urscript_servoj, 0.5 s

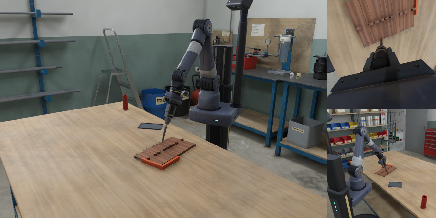R joints 9 25 108 -2 23 -88, 494 -73 148, 40 -8 -92, 90 -14 40, 36. Torso joints 466. Base. Camera 1839 624 660, -84 -46 -30, -48 88 0
servoj([0.1588, 0.4321, 1.8934, -0.0347, 0.3967, -1.5410])
rq_move(172)
set_torso([0.466])
set_base([0.000, 0.000, 0.0000])

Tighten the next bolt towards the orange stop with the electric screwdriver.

servoj([0.1572, 0.4748, 1.7320, -0.0189, 0.6255, -1.5554])
rq_move(253)
set_base([0.000, 0.000, 0.0001])
